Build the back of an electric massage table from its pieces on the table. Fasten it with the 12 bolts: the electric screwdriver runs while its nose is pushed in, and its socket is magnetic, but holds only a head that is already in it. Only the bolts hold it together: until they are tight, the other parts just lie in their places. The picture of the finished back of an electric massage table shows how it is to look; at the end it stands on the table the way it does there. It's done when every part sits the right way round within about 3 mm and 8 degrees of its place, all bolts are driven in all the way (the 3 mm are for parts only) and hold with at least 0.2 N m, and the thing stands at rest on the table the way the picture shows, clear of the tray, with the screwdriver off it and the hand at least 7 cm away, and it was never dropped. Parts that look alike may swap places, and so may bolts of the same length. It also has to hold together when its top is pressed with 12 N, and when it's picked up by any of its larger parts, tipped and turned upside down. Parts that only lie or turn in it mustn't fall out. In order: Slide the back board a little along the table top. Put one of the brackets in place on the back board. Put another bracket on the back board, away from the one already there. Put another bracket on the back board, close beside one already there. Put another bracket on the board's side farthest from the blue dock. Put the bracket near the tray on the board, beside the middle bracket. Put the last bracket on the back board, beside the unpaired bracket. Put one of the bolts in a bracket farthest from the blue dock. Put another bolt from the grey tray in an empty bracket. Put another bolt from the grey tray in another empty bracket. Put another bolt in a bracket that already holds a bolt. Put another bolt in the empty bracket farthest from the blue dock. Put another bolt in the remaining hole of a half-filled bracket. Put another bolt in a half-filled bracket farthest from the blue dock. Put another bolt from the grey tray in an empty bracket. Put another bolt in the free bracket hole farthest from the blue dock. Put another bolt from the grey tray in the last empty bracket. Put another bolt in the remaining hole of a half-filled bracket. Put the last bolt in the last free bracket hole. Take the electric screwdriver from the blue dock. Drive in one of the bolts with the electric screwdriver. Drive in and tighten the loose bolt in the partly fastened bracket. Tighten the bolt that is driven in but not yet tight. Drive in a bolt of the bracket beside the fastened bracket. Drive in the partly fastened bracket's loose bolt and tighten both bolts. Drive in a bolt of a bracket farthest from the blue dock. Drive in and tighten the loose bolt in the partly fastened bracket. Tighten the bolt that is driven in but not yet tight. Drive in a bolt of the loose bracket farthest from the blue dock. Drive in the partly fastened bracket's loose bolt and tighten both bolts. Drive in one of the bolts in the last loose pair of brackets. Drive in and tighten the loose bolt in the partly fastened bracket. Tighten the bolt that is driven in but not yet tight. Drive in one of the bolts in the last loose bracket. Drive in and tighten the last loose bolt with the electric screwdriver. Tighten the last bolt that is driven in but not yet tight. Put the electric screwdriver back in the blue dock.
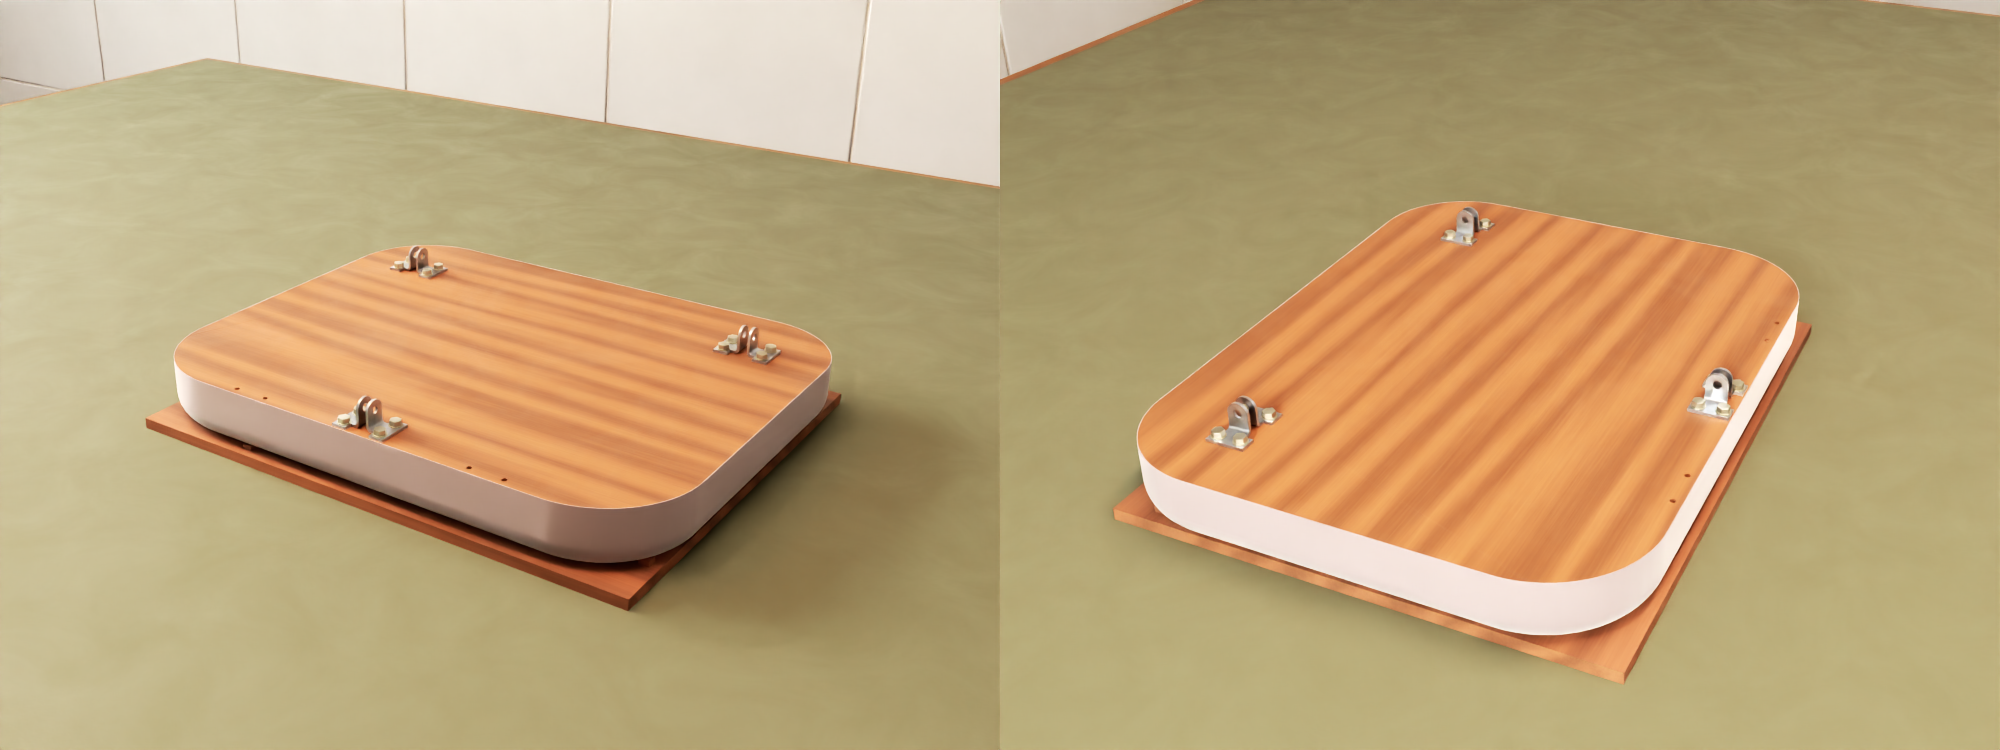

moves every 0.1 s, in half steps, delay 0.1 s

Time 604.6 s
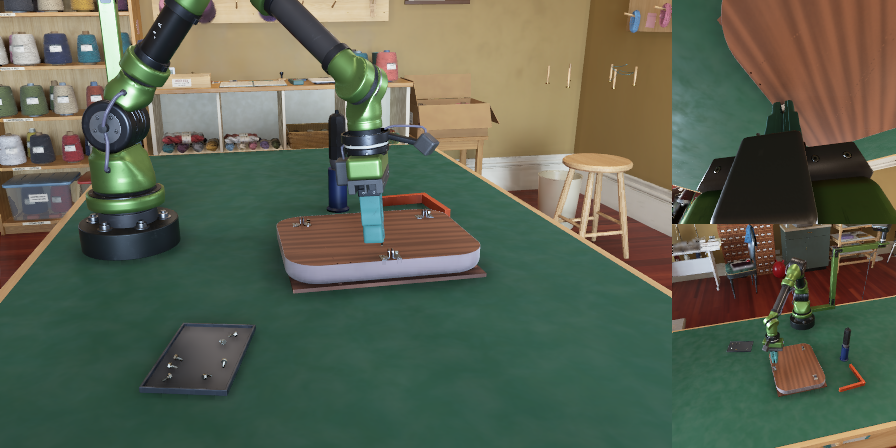C518 R513576465509600499518500598005e454476502

R500510500
R500512500e501502493
R500510500
R500508500
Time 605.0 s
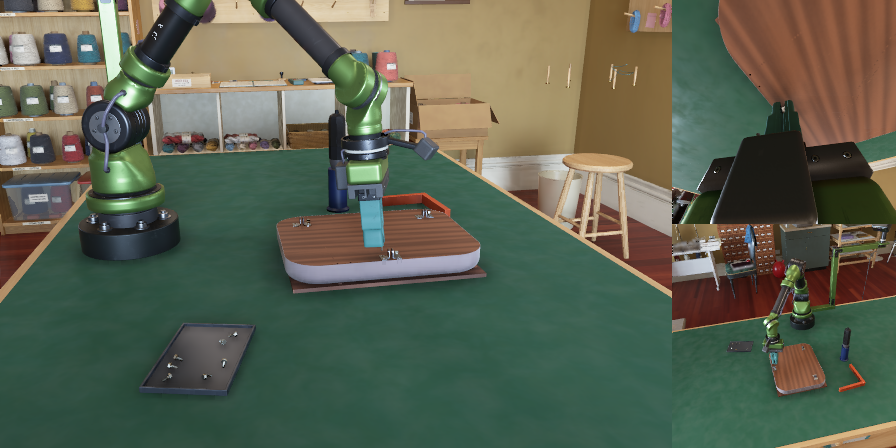C518 R514578465509600499518500598005e454477501

R500508500
R500508500
R499506501
R499506501
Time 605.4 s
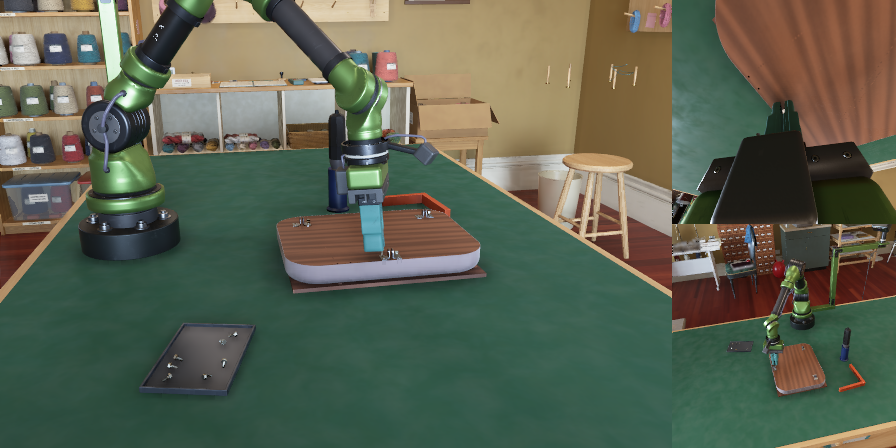C518 R513579465508600499518500598005e455477500

R500504500
R500504500
R500504500
hold
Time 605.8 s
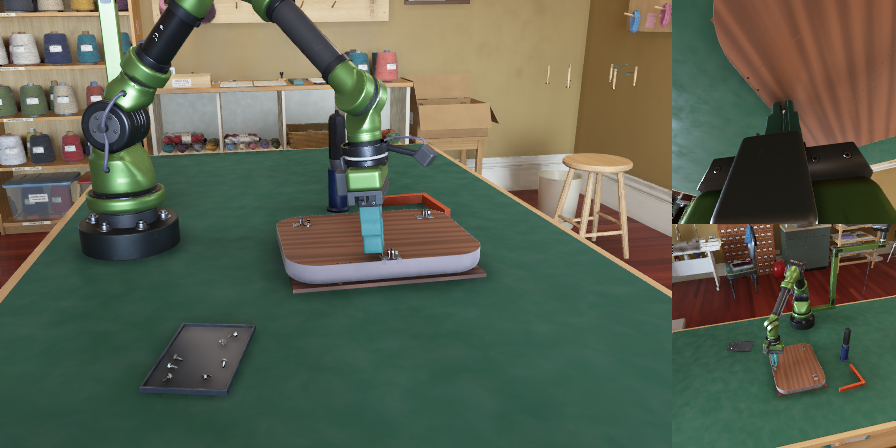C518 R513580465509600499518500598005e455477500

R500506500
hold
hold
hold
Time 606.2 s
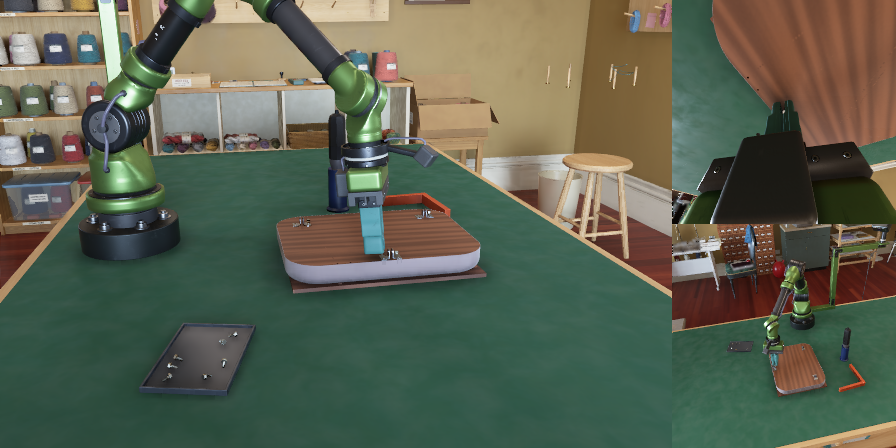C518 R513580465509600499518500598005e455478500

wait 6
R501500499
hold
hold
R500502500
R500504500
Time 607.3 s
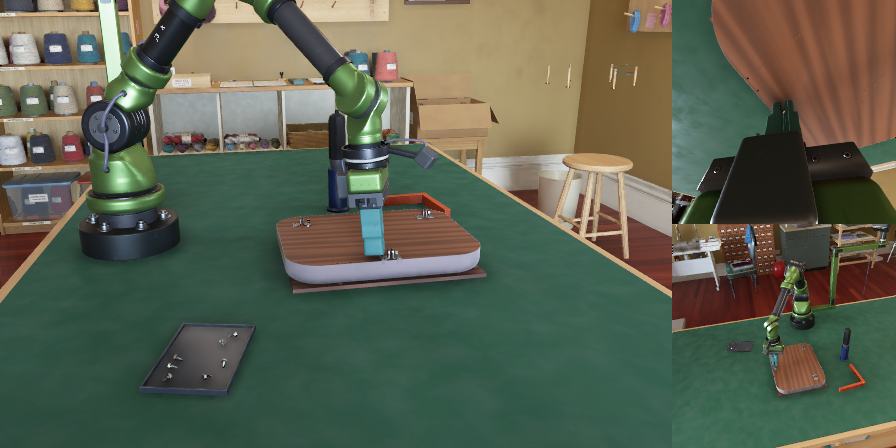C518 R514581465509600499518500598005e456478500

R500506500
R499504501
R499504501
hold
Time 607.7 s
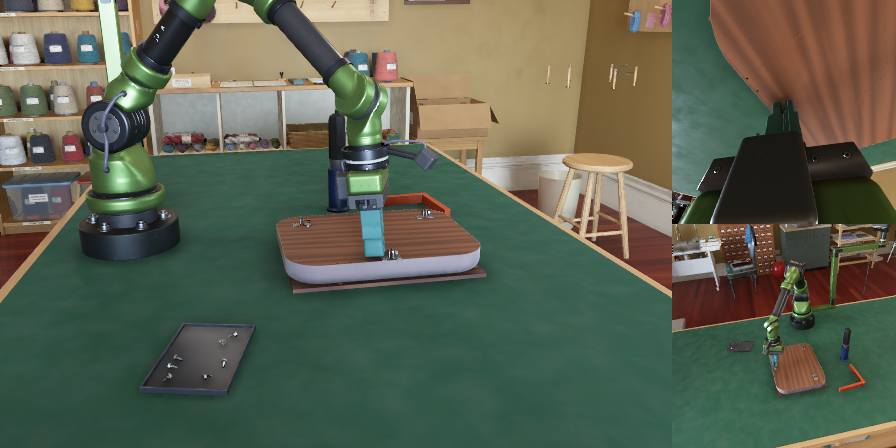C518 R514581465509600498518500598005e456478500

hold
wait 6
R499504501500500500509
R499502501
hold
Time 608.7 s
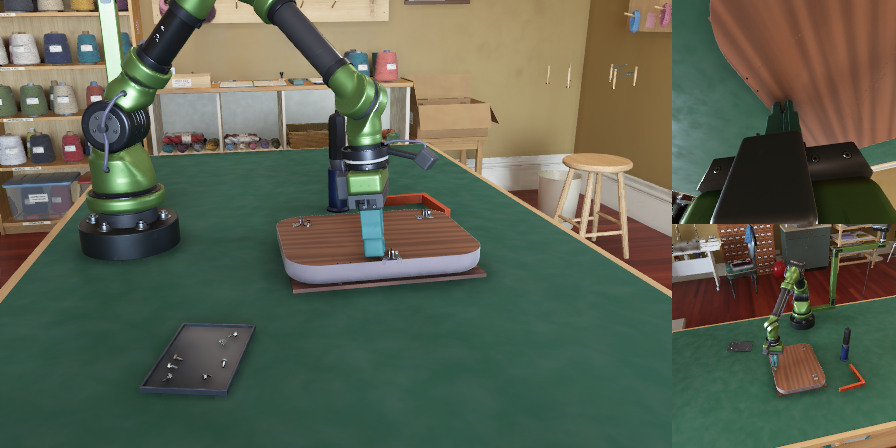C518 R514581465509600498518500598005e456478500

hold
hold
hold
hold
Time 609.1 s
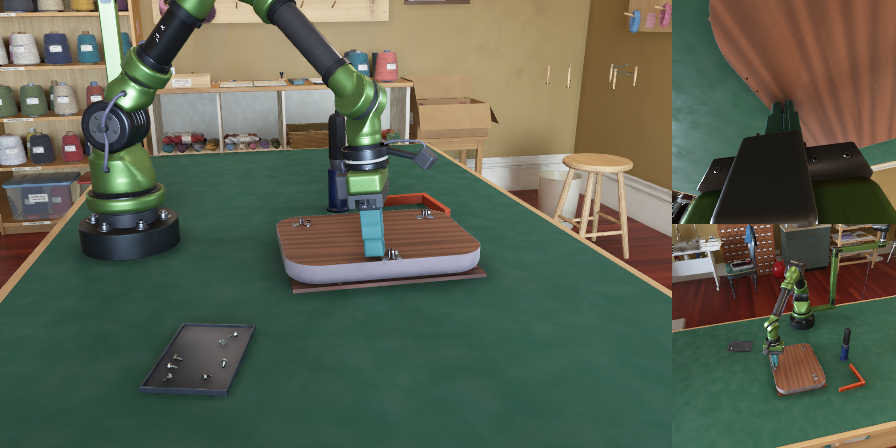C518 R514581465509600498518500598005e456478500

R500500500500500503509
hold
hold
hold
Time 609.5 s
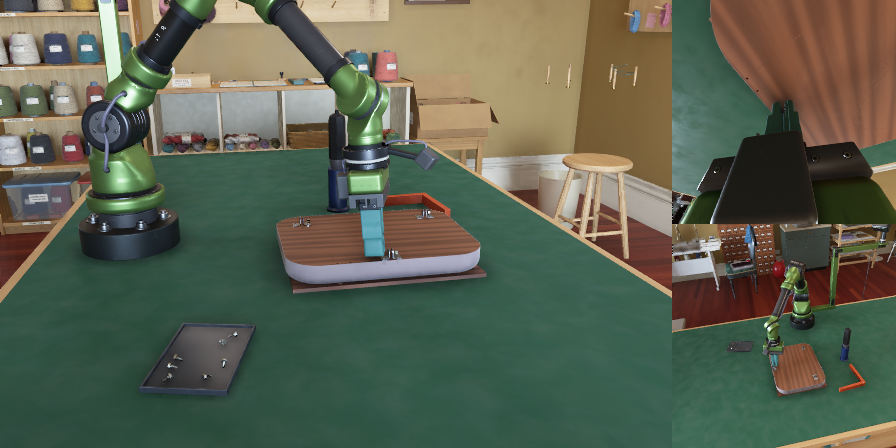C518 R514581465508600498518500598005e456478500

hold
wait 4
R500502500500500500514
R500500500500500500506
hold
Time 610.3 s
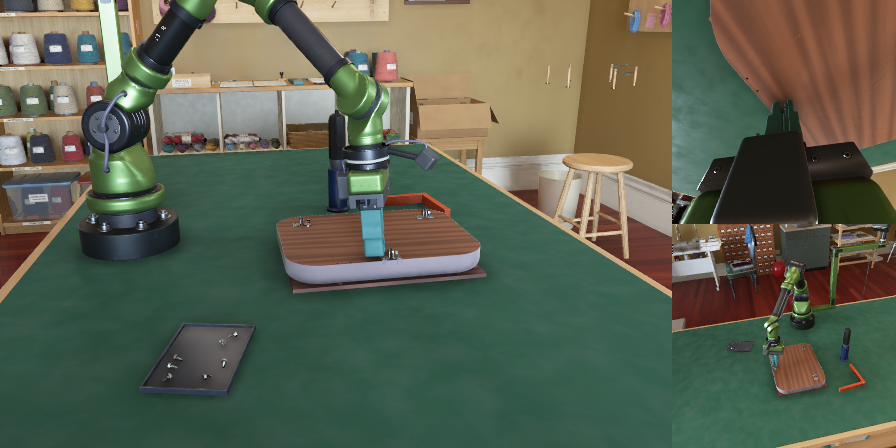C518 R514581465508600498518500598005e456478500

hold
hold
R500500500500500500497
hold
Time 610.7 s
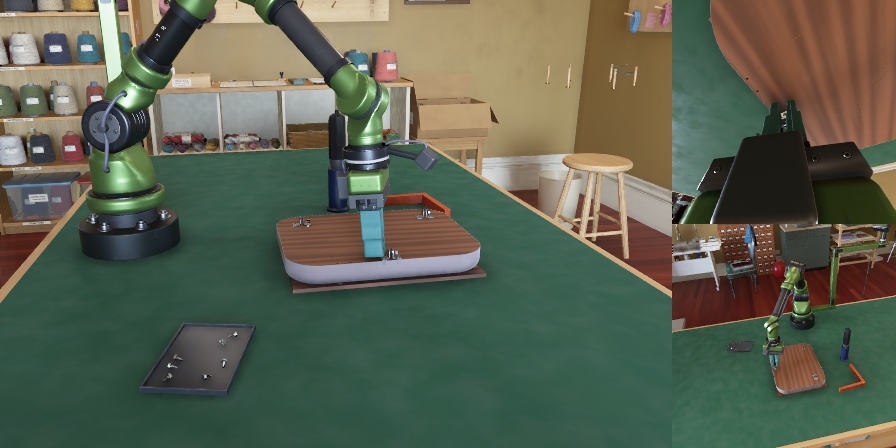C518 R514581465508600498518500598011e456478500

hold
hold
hold
R500500500500500500497
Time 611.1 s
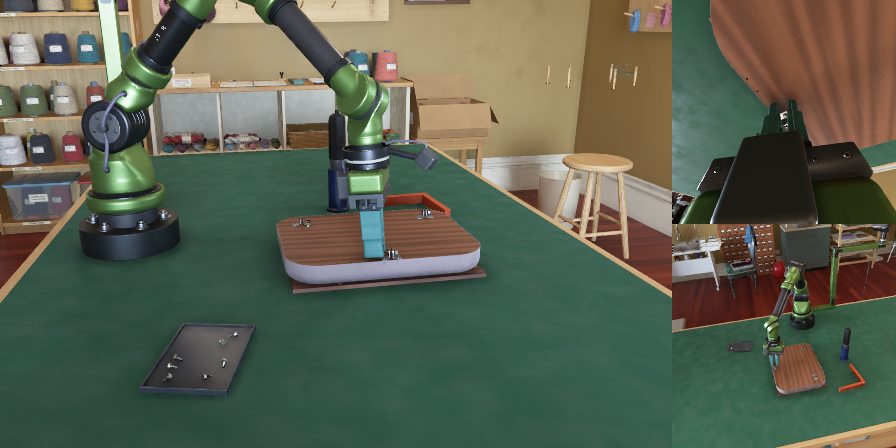C518 R514581465508600498518500598014e456478500

hold
hold
R500500500500500500509
hold
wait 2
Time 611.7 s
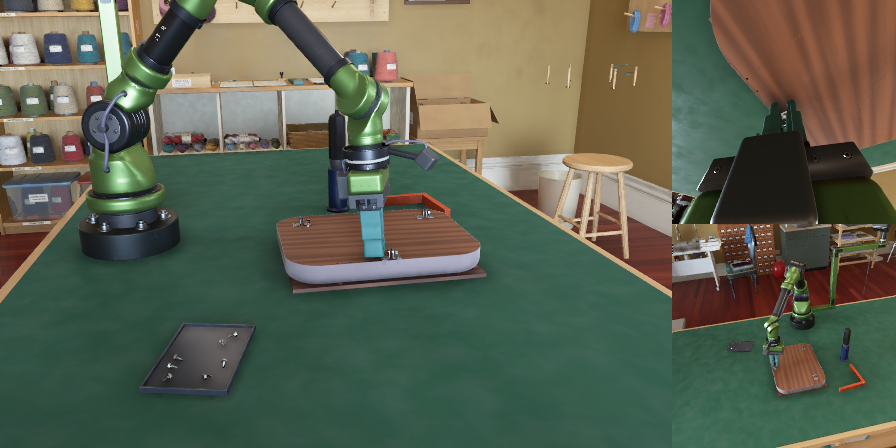C518 R514581465508600498518500598011e456478500

hold
R500500500500500500497
hold
hold
R500500500500500500509
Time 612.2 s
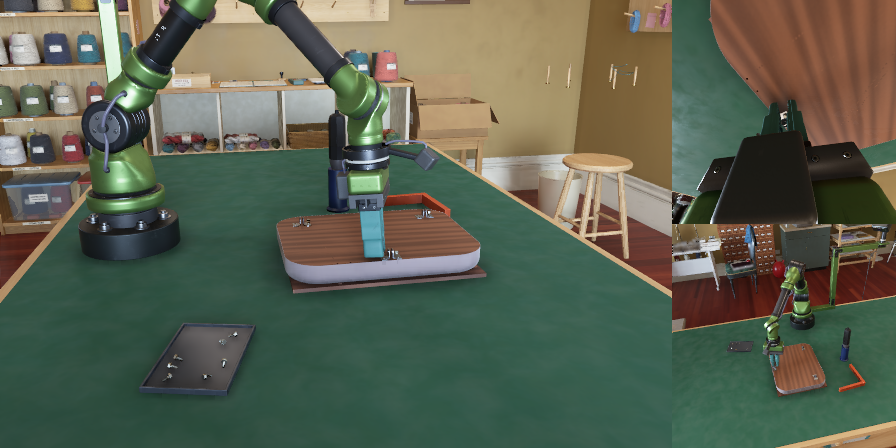C518 R514581465508600498518500598010e456478500

hold
hold
hold
hold
hold
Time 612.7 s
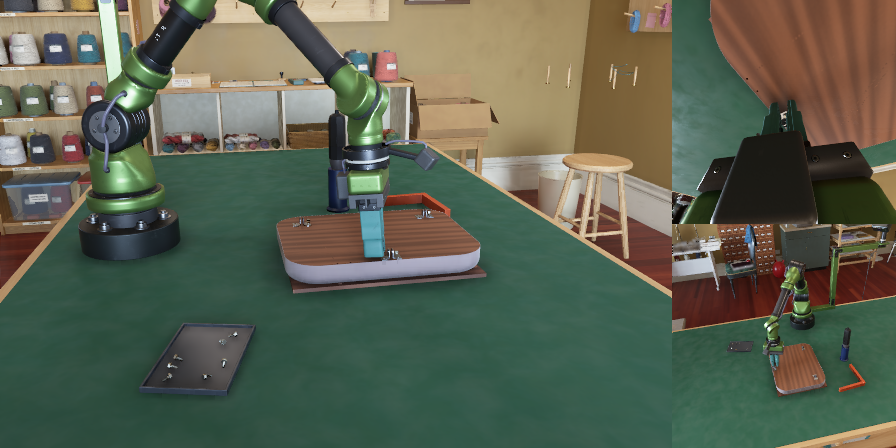C518 R514581465508600498518500598012e456478500

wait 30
R500494500
R500484500
R500474497500494500497
R498466493500484500500
R492466485500468503509
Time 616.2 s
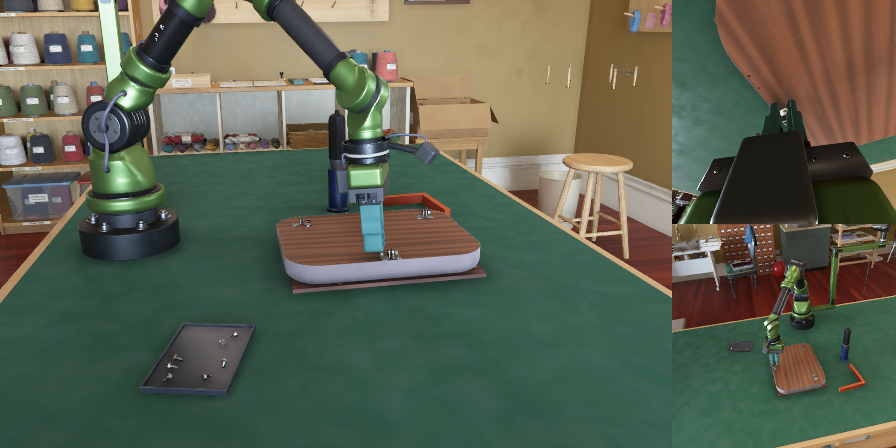C518 R514577464508600499515500599012e454476500

R483472474500450506500
R478478467499436507497
R475480462499430507500
R475484459499428507500
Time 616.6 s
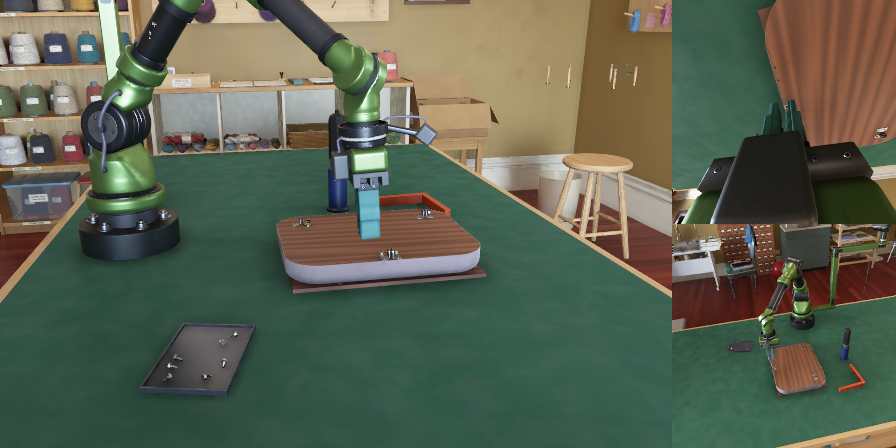C518 R510571459505600501476501597011e451475495

R474488455496428507500
R472492453496428507503
R475492450495428506500
R473494449495428506500
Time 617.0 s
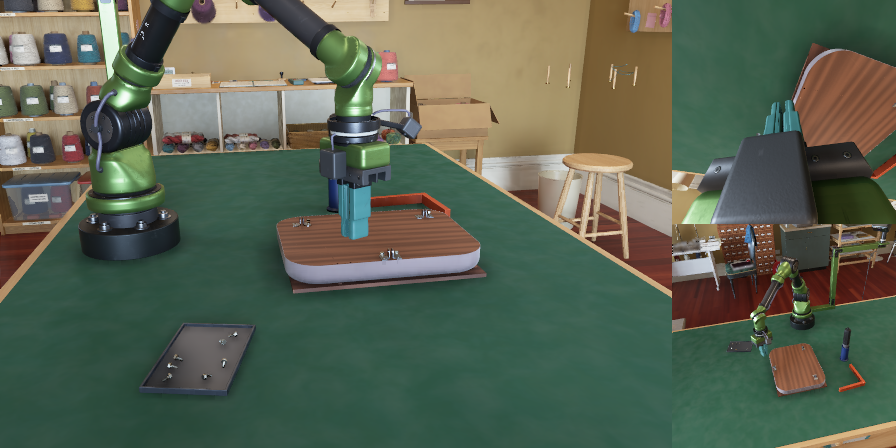C518 R504569449499600499430500571008e449475490

R473494452493428505500
R472496453494428503500e477494474
R469500453493428502500
R469502453493428502500
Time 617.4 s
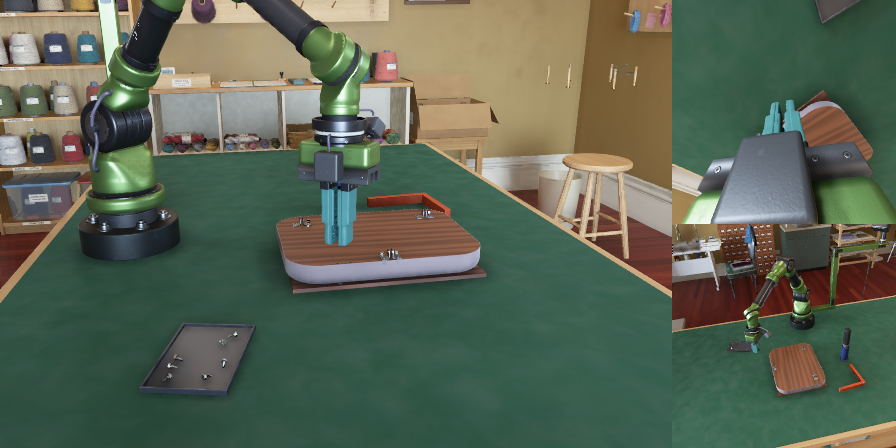C518 R498568438499600494403500525009e444474484

R474502455492428500500
R474504455493428499500
R472504459493428499500
R470504459493428499500e475494486
